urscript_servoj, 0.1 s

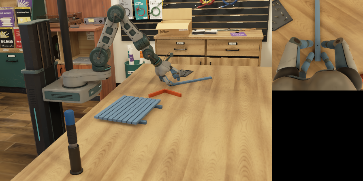R joints -23 11 18 134 -17 -8 111, 613 249 792, 50 40 -77, 3 -89 -45, 43, tips 0 -32 157, 29 0 156, 0 30 157, -30 0 156. Torso joints 474. Base. Camera 995 -1666 1400, -30 90 -32, 95 30 -5
servoj([-0.3990, 0.1920, 0.3072, 2.3388, -0.3006, -0.1400, 1.9386])
rq_move(187)
set_thumb([0.000, -0.032, 0.157])
set_index([0.029, 0.000, 0.156])
set_middle([0.000, 0.030, 0.157])
set_ring([-0.030, 0.000, 0.156])
set_torso([0.474])
set_base([0.000, 0.000, 0.0000])

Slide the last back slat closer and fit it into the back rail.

servoj([-0.4042, 0.1922, 0.2808, 2.3253, -0.2981, -0.1034, 1.9552])
rq_move(159)
set_thumb([0.000, -0.038, 0.157])
set_index([0.038, 0.000, 0.158])
set_middle([0.000, 0.042, 0.158])
set_ring([-0.040, 0.000, 0.157])
